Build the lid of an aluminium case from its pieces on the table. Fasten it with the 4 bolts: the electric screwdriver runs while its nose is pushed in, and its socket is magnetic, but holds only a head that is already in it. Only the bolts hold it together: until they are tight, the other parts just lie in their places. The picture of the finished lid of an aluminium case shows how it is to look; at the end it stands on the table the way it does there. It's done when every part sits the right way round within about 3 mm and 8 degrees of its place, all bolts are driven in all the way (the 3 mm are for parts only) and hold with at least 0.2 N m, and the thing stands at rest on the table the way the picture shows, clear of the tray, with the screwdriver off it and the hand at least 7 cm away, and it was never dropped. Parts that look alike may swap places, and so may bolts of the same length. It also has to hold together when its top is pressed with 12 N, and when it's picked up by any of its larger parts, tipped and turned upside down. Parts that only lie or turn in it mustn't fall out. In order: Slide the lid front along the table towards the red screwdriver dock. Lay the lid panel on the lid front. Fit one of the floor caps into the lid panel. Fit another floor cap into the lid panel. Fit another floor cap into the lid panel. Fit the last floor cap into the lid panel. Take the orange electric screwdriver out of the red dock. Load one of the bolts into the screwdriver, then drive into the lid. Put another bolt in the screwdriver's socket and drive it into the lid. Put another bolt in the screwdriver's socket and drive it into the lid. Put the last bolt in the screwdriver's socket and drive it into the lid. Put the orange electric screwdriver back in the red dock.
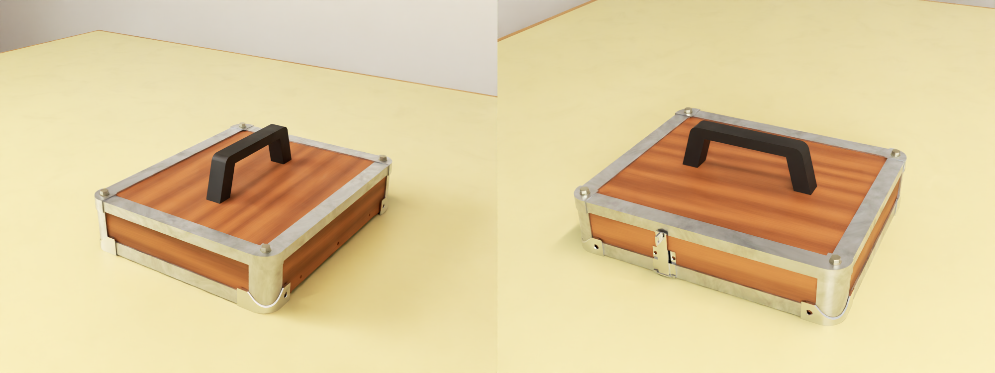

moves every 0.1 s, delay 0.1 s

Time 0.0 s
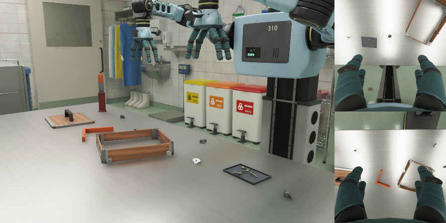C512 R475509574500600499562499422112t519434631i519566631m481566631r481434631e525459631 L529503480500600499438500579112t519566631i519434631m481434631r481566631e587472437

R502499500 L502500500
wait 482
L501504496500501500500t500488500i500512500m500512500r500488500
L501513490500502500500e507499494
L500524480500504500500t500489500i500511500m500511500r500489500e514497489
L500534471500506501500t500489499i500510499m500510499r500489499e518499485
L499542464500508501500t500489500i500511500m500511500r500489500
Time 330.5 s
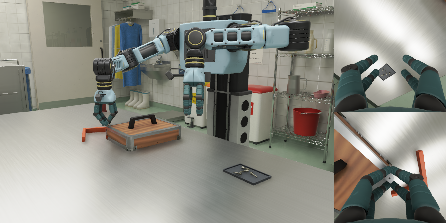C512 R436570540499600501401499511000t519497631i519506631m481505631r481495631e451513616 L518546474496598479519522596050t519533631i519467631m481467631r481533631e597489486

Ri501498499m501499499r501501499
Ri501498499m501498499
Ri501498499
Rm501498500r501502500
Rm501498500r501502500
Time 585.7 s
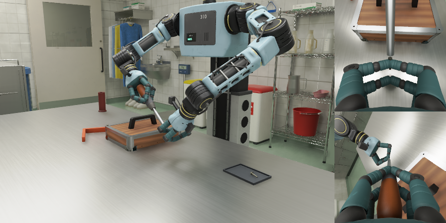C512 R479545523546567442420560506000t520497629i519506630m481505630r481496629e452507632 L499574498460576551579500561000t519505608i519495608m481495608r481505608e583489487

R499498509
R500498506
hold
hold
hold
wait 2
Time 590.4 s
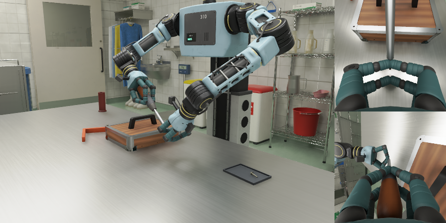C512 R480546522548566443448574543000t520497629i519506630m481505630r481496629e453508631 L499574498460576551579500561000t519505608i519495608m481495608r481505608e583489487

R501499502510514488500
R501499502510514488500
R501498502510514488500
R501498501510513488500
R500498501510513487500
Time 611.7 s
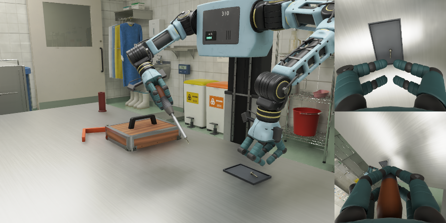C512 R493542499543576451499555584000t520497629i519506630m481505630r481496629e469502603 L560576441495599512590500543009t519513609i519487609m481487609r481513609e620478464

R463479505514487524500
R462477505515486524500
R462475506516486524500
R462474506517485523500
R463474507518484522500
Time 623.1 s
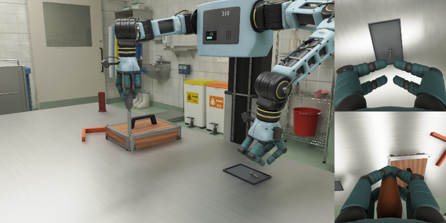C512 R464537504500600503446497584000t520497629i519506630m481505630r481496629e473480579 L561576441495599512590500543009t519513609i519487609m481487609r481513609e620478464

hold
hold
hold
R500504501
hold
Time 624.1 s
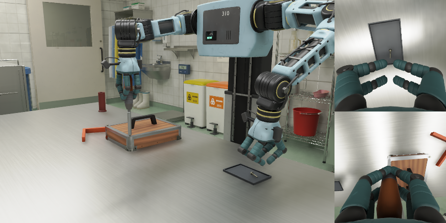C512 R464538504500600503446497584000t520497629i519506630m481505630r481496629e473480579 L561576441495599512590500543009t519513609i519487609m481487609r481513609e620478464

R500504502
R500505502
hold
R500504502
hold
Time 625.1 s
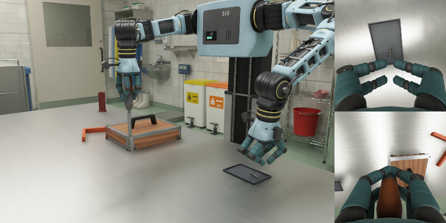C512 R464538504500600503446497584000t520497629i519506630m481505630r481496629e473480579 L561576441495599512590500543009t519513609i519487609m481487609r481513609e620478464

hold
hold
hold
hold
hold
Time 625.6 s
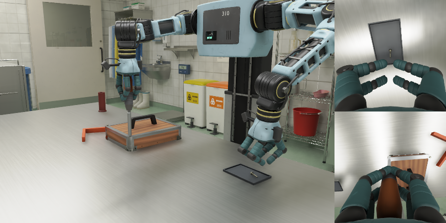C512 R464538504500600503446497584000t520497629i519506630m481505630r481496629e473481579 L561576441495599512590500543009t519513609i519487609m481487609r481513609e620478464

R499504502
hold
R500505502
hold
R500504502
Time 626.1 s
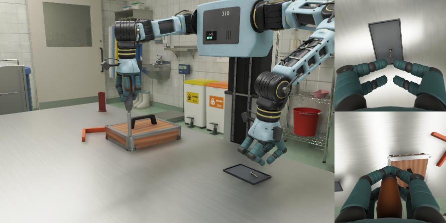C512 R464539504500600503446497584000t520497629i519506630m481505630r481496629e473481579 L561576441495599512590500543009t519513609i519487609m481487609r481513609e620478464

hold
R500504502
hold
hold
R500505502
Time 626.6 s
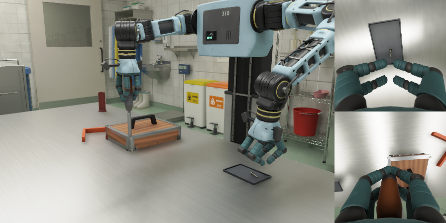C512 R464539504500600503446497584000t520497629i519506630m481505630r481496629e473481579 L561576441495599512590500543009t519513609i519487609m481487609r481513609e620478464

hold
hold
hold
hold
hold
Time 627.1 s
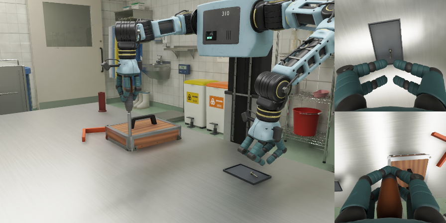C512 R464539504500600503445497584000t520497629i519506630m481506630r481496629e473481579 L561576441495599511590500543009t519513609i519487609m481487609r481513609e620478464

hold
R499505502
hold
hold
hold
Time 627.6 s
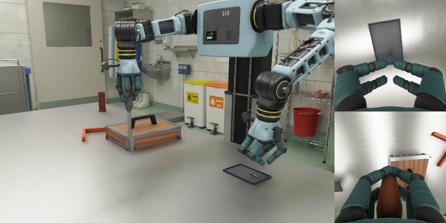C512 R464539504500600503446498584000t520497629i519506630m481506630r481496629e473481579 L561576441495599511590500543009t519513609i519487609m481487609r481513609e620478464

R500504502
hold
R500505502
hold
hold
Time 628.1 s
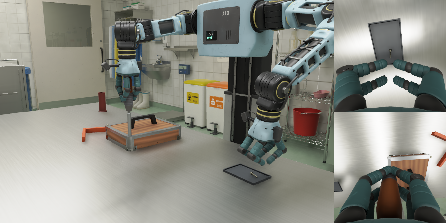C512 R464539504500600503446498584000t520497629i519506630m481506630r481496629e473481579 L561576441495599512590500543009t519513609i519487609m481487609r481513609e620478464

hold
R499504502
hold
R499505502
hold
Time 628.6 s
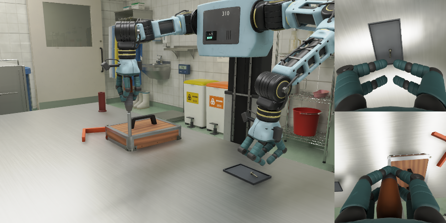C512 R464539504500600503446498584000t520497629i519506630m481506630r481496629e473481579 L561576441495599512590500543009t519513609i519487609m481487609r481513609e620478464

hold
R500504502
hold
R500505502
hold
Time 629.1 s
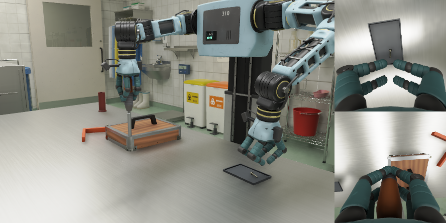C512 R464539504500600503446498584000t520497629i519506630m481506630r481496629e473481579 L561576441495599512590500543009t519513609i519487609m481487609r481513609e620478464

hold
hold
R499504502
hold
R499505502
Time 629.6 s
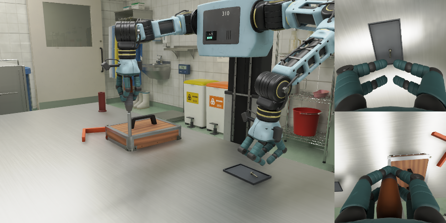C512 R464539504500600503446498584000t520497629i519506630m481506630r481496629e473481579 L561576441495599512590500543009t519513609i519487609m481487609r481513609e620478464

R500505502
hold
hold
hold
hold
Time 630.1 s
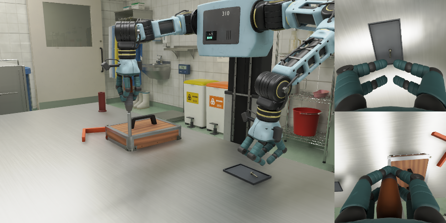C512 R464539504500600503446498584000t520497629i519506630m481506630r481496629e473481579 L561576441495599512590500543009t519513609i519487609m481487609r481513609e620478464

hold
hold
hold
hold
R499504502
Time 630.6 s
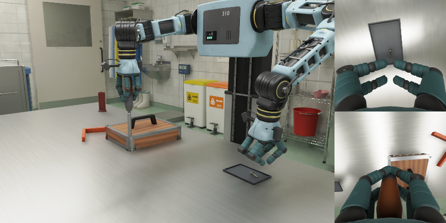C512 R464539504500600503446498584000t520497629i519506630m481506630r481496629e473481579 L561576441495599512590500543009t519513609i519487609m481487609r481513609e620478464

R500502502
R500501502
R499499502
R499499502
R499499502
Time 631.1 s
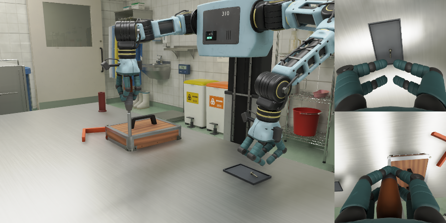C512 R464538504500600503446497584000t520497629i519506630m481506630r481496629e473480579 L560576441495599512590500543009t519513609i519487609m481487609r481513609e620478464

R500499502500499500500
R500500502500497500500
R500500502500496500500
hold
R500500502500500501500
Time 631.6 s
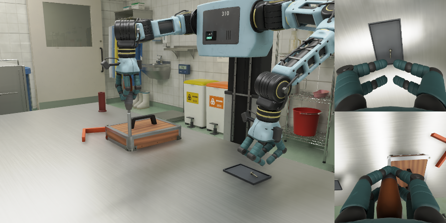C512 R464538504500600503444497583000t520497629i519506630m481505630r481496629e473480579 L560576441495599512590500543009t519513609i519487609m481487609r481513609e620478464

R500499501500504501500
hold
R500499501499503500500
R500499502499500500500
R500498502499497500500
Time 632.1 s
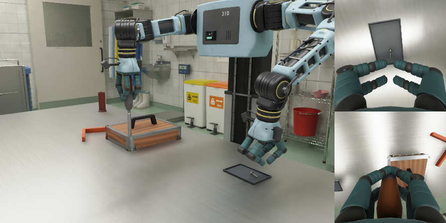C512 R464538504500600503446497584000t521497629i519506630m481505630r481496629e473480579 L560576441495599512590500543009t519513609i519487609m481487609r481513609e620478464

R501498502500496500500
hold
R501498501500500500500
R500497502500503500500
R500497502499504500500
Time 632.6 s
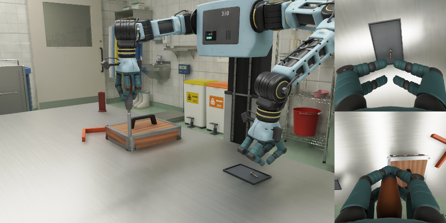C512 R464538504500600503443497582000t521497629i519506630m481505630r481496629e473480579 L560576441495599512590500543009t519513609i519487609m481487609r481513609e620478464

hold
R501497502499500501500
R501496502500497501500
R501496502500496500500
hold
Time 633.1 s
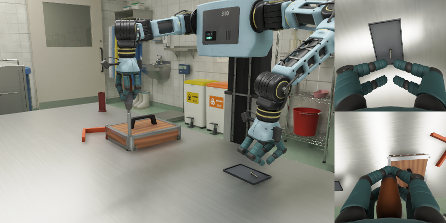C512 R464537504499600503444497583000t521497629i519506630m481505630r481495629e473480580 L560576441495599512590500543009t519513609i519487609m481487609r481513609e620478464

R500498502500500500500
R500499502500503500500
R500499502500504500500
hold
hold
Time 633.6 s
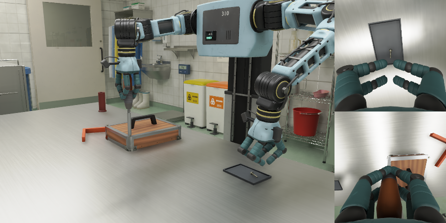C512 R464537504500600503445497584000t521497629i519506630m481505630r481495629e473480580 L560576441495599512590500543009t519513609i519487609m481487609r481513609e620478464

hold
hold
hold
hold
hold
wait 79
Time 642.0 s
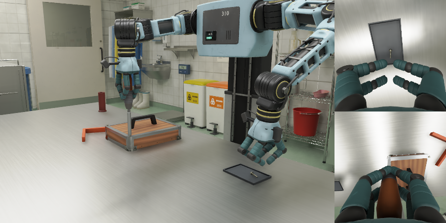C512 R464537504500600503446497584000t521497629i519506630m481505630r481495629e473480580 L560576441495599512590500543009t519513609i519487609m481487609r481513609e620478464

hold
hold
hold
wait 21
L499500503
L496504511
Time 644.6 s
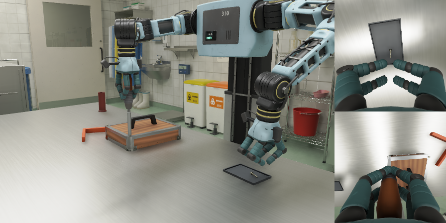C512 R464537504500600503446497584000t521497629i519506630m481505630r481495629e473480580 L560576441495599512590500543009t519513609i519487609m481487609r481513609e620478464

L492508519
L489511525499499500500
L489514524
L493516518
L497518510
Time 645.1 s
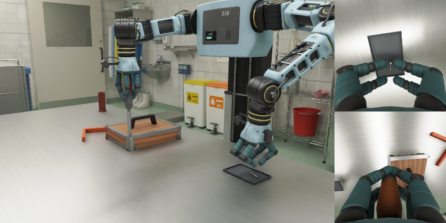C512 R464537504500600503446497584000t521497629i519506630m481505630r481495629e473480580 L557582449495599511590500544009t519513609i519487609m481487609r481513609e617480464

R501498501 L500519505
L501517503
L501512502
L500507501
L500504501
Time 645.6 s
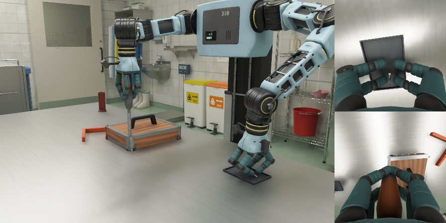C512 R464537504500600503446497584000t521497629i519506630m481505630r481495629e473480579 L557588450495599511590500544009t519513609i519487609m481487609r481513609e614483463

hold
L500502502
Lt500499500i500501500m500500501r500500501
Lt500495500i500505500m500504501r500496501
Li500505500
Lt500495500i500505500m500504501r500496501
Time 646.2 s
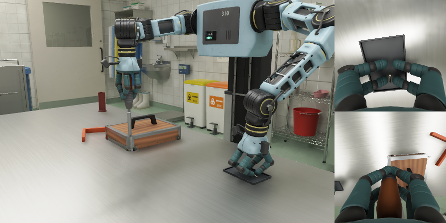C512 R464537504500600503446497584000t521497629i519506630m481505630r481495629e473480579 L556589450495599510590500544004t519510609i519490609m481490608r481511608e614483463

Lt500495500i500505500m500504501r500496501
Li500504500m500504501r500496501
Lt500500499i500501499m500499501r500501501
L500500501t500499498i500503497m500501499r500499499
Lt500498497i500504496m500502498r500498498
Lt500497498i500504497
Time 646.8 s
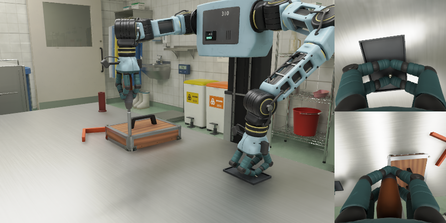C512 R464537504500600503446497584000t521497629i519506630m481505630r481495629e473480579 L556589450495599510590500544000t519506609i519493609m481493608r481507608e614483463

hold
L500499502
L500498502
hold
L500498501
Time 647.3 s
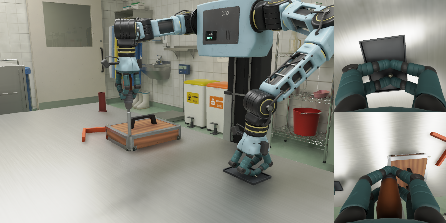C512 R464537504500600503446497584000t521497629i519506630m481505630r481495629e473480579 L556589450495599511590500544000t519506608i519494609m481494607r481506607e614483463

hold
Lt500497498i500505497m500502499r500498499
Lm500503499r500497499
L501498501t500496498i500506496m500503498r500497498
Lm500504498r500496498
Lt500496497i500507495m500505497r500495497
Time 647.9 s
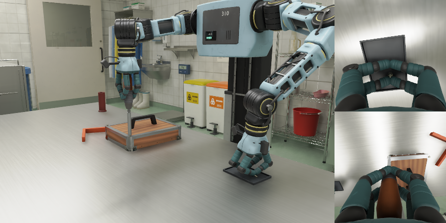C512 R464537504500600503446497584000t521497629i519506630m481505630r481495629e473480579 L556588450495599511590500544000t519505609i519494609m481495607r481506607e614483463

Li500508494
Lt500495496m500506496r500494496
Li500509493m500506495r500494495
Lm500507494r500493494
Lt500494496
Li500509493
L500498502
L500496502
L500493502
L501491501
L502492499
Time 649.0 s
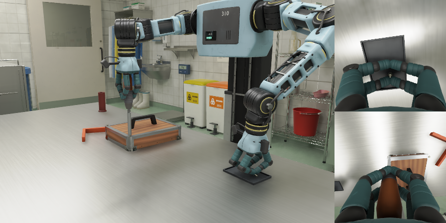C512 R464537504500600503446497584000t521497629i519506630m481505630r481495629e473480579 L556587450495599511590500544000t519505608i519494608m481495607r481506607e615482464

L503496496
L503501495
L502505497
L501507499
L501505501
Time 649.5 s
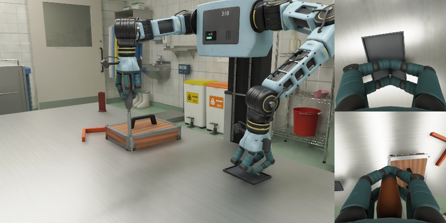C512 R464537504500600503446497584000t521497629i519506630m481505630r481495629e473480579 L557587448495599511590500544000t519505608i519494608m481495607r481506607e615483464

L501503501t500495496i500508493m500506495r500494495
Lt500500499i500503497m500501498r500498498
Lt500506501i500496500m500495501r500505501
Lt500508501i500493501m500492502r500507502
Lm500492502r500508502
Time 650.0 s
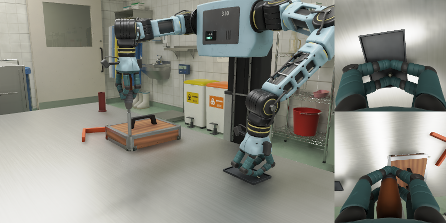C512 R464537504500600503446497584000t521497629i519506630m481505630r481495629e473480579 L557589448495599511590500544000t519508609i519493608m481493608r481507608e615483464

Lm500495501r500505501
Li500498500m500498500r500502500
hold
L500497501
L500492501
L500488500
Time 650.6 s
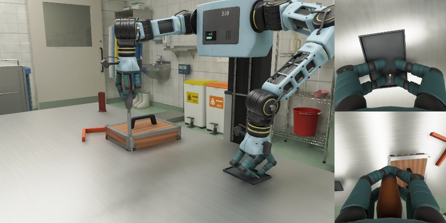C512 R464537504500600503446497584000t521497629i519506630m481505630r481495629e473480579 L557588448495599511590500544010t519513609i519487609m481487609r481513609e615483464

L502485497499500499500
L504482494497500498500
L507479489494500497500
L509478486493500497500
L509479485493500496500
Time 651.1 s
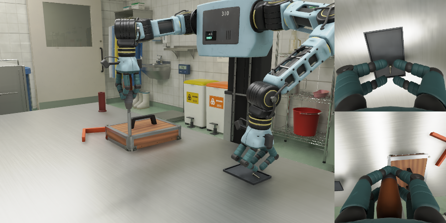C512 R464537504500600503446497584000t521497629i519506630m481505630r481495629e473480579 L559581445497600506590500544010t519513609i519487609m481487609r481513609e619479464

L508483488494500497500
L505490493
L503495498498500499500
L501498500
hold
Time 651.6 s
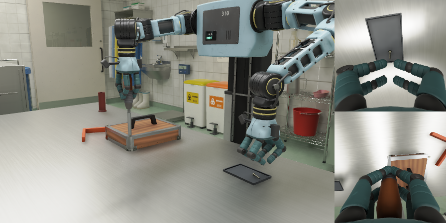C512 R464537504500600503446497584000t521497629i519506630m481505630r481495629e473480579 L561576441500600500590500544010t519513609i519487609m481487609r481513609e621478464

hold
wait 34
L500500501e495498498
L501506501500497500500
L501512500500493500500
L502517500500493500500
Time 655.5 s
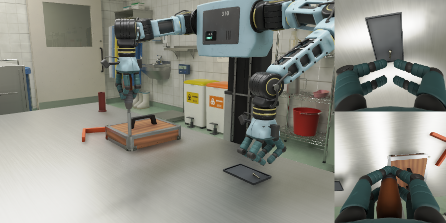C512 R464537504500600503446497584000t521497629i519506630m481505630r481495629e473480579 L561578441500600500589500545010t519513609i519487609m481487609r481513609e619478464

L502518500
L502518501500498500500
L501518501
L501516501
L501513501
